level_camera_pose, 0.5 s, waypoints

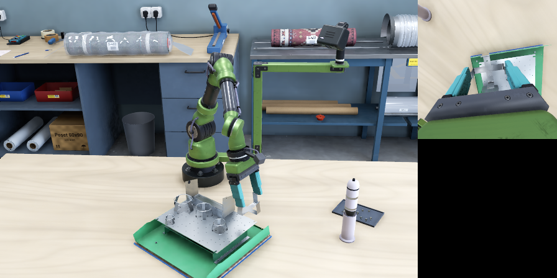R 92 727 1133, 20 96 -18, -66 -1 -75, 76. Camera 907, -2 42 91, 100 4 0
R523682533520596482434499425076

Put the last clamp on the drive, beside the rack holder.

R516689538519596482433500426066
